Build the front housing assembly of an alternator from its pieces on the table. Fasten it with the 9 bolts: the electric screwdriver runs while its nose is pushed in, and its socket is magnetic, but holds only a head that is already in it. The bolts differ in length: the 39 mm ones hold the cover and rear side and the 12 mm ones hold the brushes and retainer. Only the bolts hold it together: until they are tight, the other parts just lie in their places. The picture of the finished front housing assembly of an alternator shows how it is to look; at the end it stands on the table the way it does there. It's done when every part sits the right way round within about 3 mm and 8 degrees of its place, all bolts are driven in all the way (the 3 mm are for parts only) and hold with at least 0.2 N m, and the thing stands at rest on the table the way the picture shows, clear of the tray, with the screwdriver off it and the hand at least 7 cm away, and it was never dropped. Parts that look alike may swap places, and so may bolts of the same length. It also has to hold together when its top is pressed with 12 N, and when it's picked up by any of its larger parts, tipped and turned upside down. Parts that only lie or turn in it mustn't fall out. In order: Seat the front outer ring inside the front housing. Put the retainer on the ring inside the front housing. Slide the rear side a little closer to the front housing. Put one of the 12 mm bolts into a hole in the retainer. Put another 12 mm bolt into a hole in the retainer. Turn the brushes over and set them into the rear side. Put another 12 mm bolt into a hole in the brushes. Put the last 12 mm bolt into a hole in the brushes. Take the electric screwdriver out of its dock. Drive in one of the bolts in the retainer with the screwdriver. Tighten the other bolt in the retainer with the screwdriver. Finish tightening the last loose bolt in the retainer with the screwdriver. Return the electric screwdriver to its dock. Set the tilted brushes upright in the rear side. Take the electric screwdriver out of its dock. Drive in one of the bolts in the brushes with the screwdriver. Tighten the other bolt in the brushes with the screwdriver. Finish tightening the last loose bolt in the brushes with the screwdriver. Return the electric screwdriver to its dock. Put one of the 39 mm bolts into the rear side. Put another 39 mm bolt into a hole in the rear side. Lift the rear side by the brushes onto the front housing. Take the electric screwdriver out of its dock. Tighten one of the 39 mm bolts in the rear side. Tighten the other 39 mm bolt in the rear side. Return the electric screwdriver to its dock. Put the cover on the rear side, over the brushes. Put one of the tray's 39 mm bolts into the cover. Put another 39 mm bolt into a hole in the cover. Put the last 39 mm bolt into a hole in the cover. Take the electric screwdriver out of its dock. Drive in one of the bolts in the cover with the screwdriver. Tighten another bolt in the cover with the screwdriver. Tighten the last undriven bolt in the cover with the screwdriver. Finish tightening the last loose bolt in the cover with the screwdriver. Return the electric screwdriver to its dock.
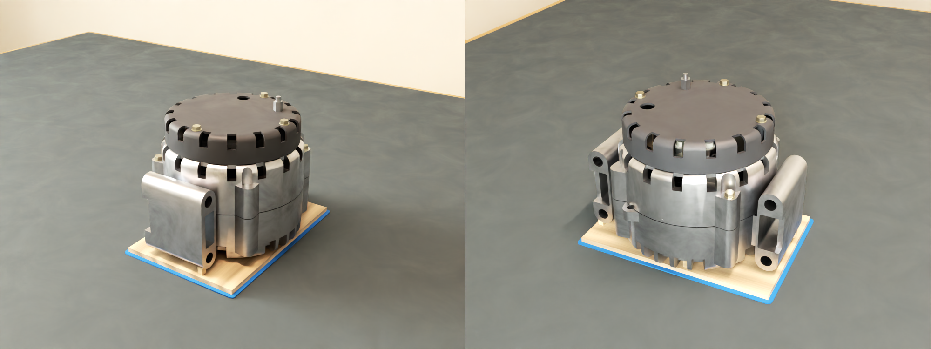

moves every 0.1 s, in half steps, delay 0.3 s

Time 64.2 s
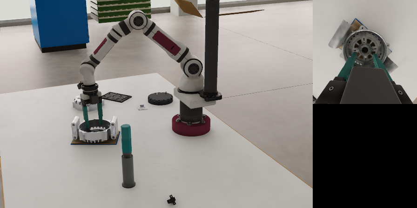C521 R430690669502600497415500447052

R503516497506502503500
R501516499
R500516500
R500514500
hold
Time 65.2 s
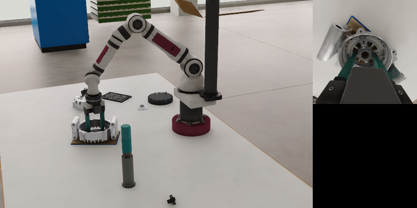C521 R430697668497600504414500449040

hold
hold
R501500501500500500490
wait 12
R501500501499500499500
R501500501496500496500
R501500501492500494500
R501498501492500494500
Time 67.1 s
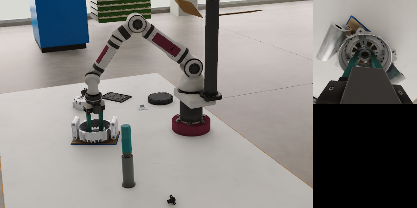C521 R430697668497600504414499449039

R501498501492500494500
R501498501492500494500
R500496503493500495500
R500496503492500494500
R499498501493500495500
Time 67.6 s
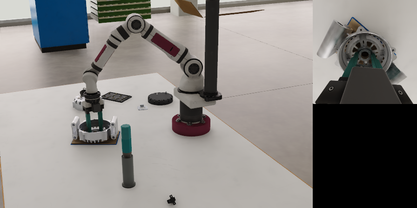C521 R430696668503600495414500449039

hold
hold
R500498500
hold
hold
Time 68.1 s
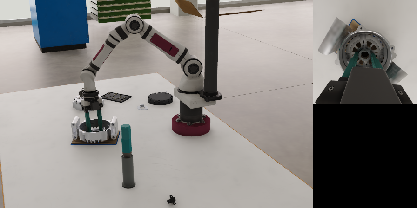C521 R430696668505599490414500449039

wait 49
R501502501
hold
R501502501
R501502501
R501504501
hold
R501504501
hold
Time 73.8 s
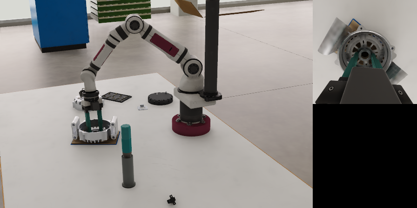C521 R430696668505599490414499449039

hold
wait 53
R501500501500500500515
hold
hold
hold
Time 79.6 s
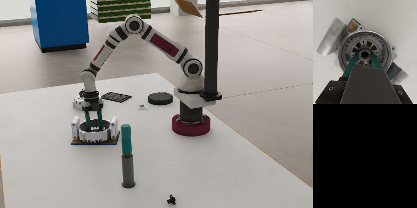C521 R430697668505599489414499449041

R500496500
R497484500
R497472500
R497460503
R497456503
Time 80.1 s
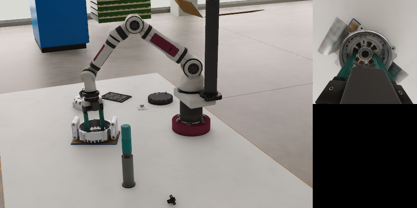C521 R430695668505599490414499449054

R497462503
R500474503
R501488501
hold
hold
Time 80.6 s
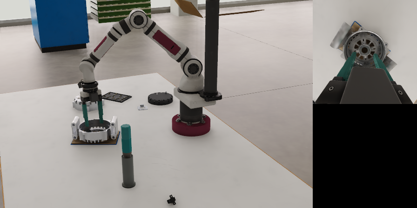C521 R429685669505599490414499449054

R500500500
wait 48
R500496503500500500506
R501482518501502499500
R502468538501506499500
R506458560501508501500
R510452580501510501500
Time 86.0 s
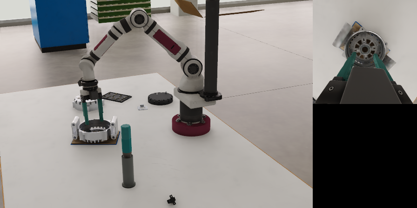C521 R430682672505599490413500450060

R517462593503514500500
R522478599504516499500
R529496600506516500500
R538510601506516500500
R543518598506516500500
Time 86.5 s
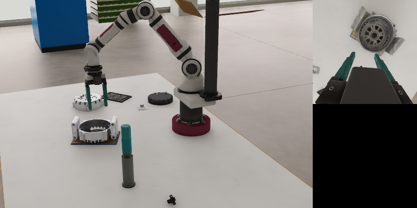C521 R433673692503600490408499460060

R548522597506516500500
R551524592506516500500
R555524588507516499500
R563524584506516497500
R568524578504518499500
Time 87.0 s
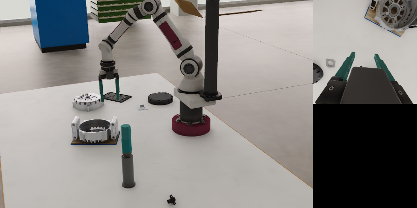C521 R445678718500600493403498474060

R576526574506518500500
R579528572507518499500
R578528562506516497500
R571526549506514497500
R555518534506510497500
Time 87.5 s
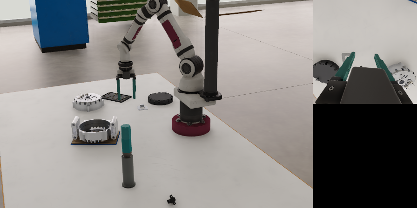C521 R464685739499600497401499490060

R537510523504508499500
R519506512
hold
hold
hold
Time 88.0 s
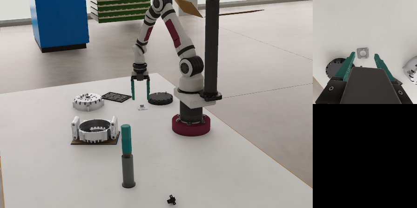C521 R477689748499600499400499499060

R501500501
hold
hold
hold
hold
hold
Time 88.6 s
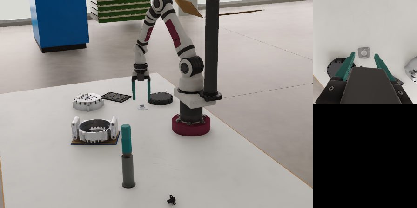C521 R477689748500600500400500499060

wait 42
R500500500500502500460
R499500501500506500460
R499500501501514499460
R498502504501522499500
R498504507503528500472
R498502507503532500500
R498502507503534500500
